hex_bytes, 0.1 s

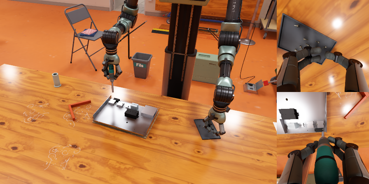R -137 647 1084, -2 100 1, -93 -2 37, 19, tips 0 -18 145, 12 20 146, -12 17 146. L 387 800 809, 0 100 0, 50 0 -87, 7, tips 0 13 129, 12 -12 130, -12 -11 130. Base. Camera 827, 1 57 82, 100 -2 0

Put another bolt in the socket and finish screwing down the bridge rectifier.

800800800800800800F808008008008008008008008008007FA7FB818800800800F19800800800800800800800800800800800800
